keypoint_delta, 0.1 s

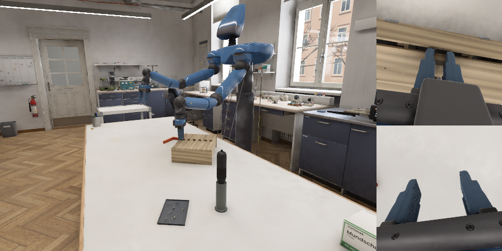R -374 203 1804, -17 97 -19, -81 -2 59, 58. L -54 395 1347, 0 100 0, 21 0 98, 17. Base. Camera 501, 0 23 97, 100 2 0

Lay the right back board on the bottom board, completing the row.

R500500500 L498499501496501483503501516 B500500500
